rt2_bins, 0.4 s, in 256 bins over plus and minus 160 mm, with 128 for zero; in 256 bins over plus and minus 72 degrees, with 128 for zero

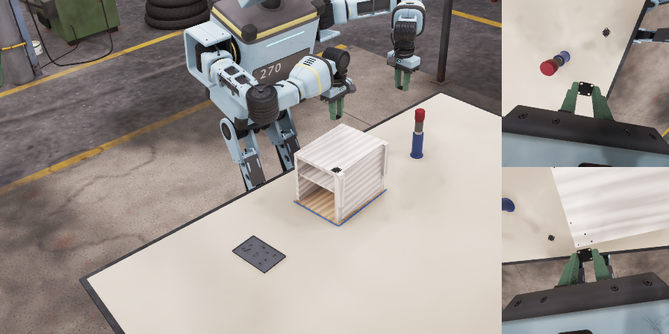R 363 26 246, 0 0 -100, 11 -99 0, 26. L 400 310 262, -1 1 -100, -100 0 1, 26. Base. Camera 1653 -1160 1272, -69 44 -57, 59 80 -10

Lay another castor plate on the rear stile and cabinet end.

0 128 128 118 128 128 128 204 128 128 128 128 128 128 207 128 128 128
